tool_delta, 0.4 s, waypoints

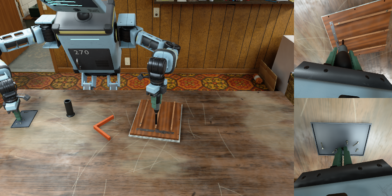R -723 812 996, 1 100 0, 30 0 -95, 6. L 45 659 916, 0 100 -1, 59 0 81, 36. Base. Camera 1587, 0 56 83, 100 0 0

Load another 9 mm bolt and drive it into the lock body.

R500500501500500500494 L501499507500500500464 B500500500
